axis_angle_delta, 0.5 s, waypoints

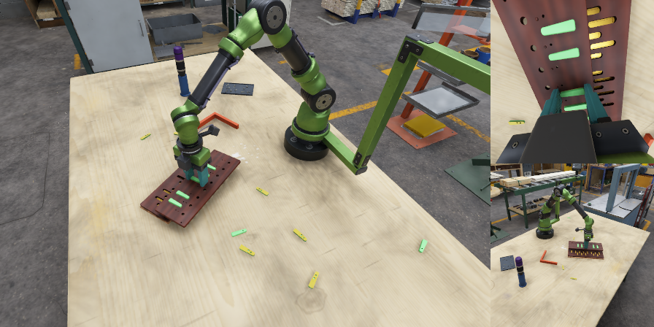R 431 40 816, -1 1 -100, 57 -82 -1, 43. Camera 520 583 1430, -29 -63 -72, -91 41 1

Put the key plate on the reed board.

position: 0.6 -0.9 -0.1; rotation: 0.26 0.19 0.95 0.1; gripper: 3.3
